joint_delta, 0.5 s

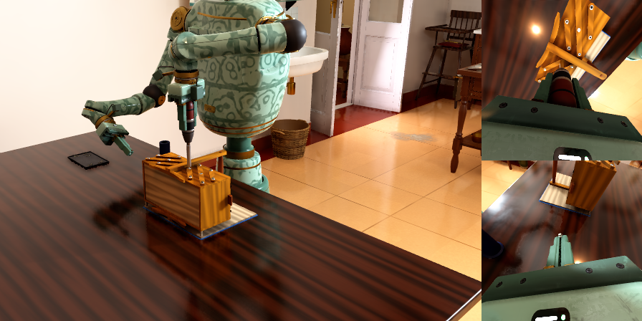R joints 27 9 -12 76 106 -110 107, 462 -69 104, -9 85 -52, 88 31 36, 2. L joints 111 52 -109 93 -112 100 -67, 503 313 298, 0 1 -100, -97 -26 0, 35. Torso joints 371. Base. Camera 1432 1478 757, -65 -67 -36, -72 70 1

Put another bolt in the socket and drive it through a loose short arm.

R486421505453549557581498 L495504501505498492506490
